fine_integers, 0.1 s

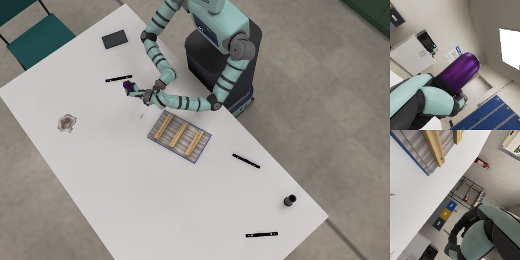R 583 19 161, 81 -51 -29, 53 84 -1, 0, tips 15 33 91, 16 44 92, 6 36 59. L 608 -28 356, -11 -96 26, -99 11 1, 0, tips 31 -52 87, 16 -28 64, 5 -27 62. Base. Camera 833 875 1909, -19 -29 -94, -76 65 -5
58307,1855,16148,5186,18110,-3973,0,1473,3337,9084,1612,4444,9169,561,3646,5853,60804,-2756,35631,9484,-10482,12245,0,3146,-5157,8732,1625,-2764,6379,475,-2681,6240,0,0,0

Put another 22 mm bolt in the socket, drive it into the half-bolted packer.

58300,1847,16150,5187,18108,-3972,34,1510,3484,8981,1666,4249,9033,558,3646,5864,60937,-3166,34304,9872,-10490,12066,0,2846,-6257,8032,1713,-3776,4098,554,-3682,4441,-1,-20,0
